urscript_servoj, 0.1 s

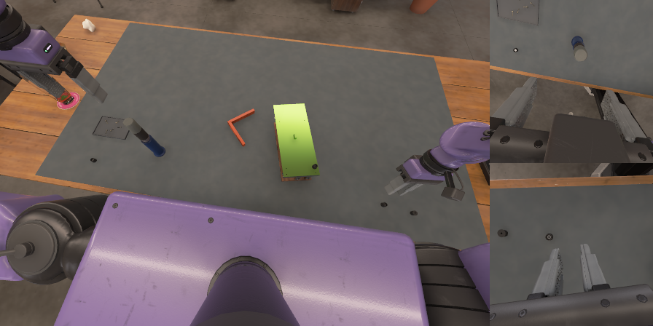R joints 162 38 -27 121 -27 -56 6, 296 -438 123, -29 6 -96, -11 99 9, 27. L joints 108 95 103 121 -3 -161 100, 341 419 358, 0 0 -100, -1 -100 0, 94. Torso joints 743. Base. Camera 105 8 672, 36 5 -93, 14 -99 0
servoj([2.8227, 0.6716, -0.4664, 2.1161, -0.4764, -0.9847, 0.1069]) # right
rq_move(182) # right
servoj([1.8855, 1.6645, 1.8042, 2.1095, -0.0569, -2.8021, 1.7453]) # left
rq_move(0) # left
set_torso([0.743])
set_base([0.000, 0.000, 0.0000])

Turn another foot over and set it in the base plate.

servoj([2.7376, 0.7074, -0.6020, 1.9270, -0.3354, -1.0367, 0.0209]) # right
servoj([1.8847, 1.6638, 1.8061, 2.1110, -0.0533, -2.8044, 1.7498]) # left
set_base([0.000, 0.000, 0.0001])
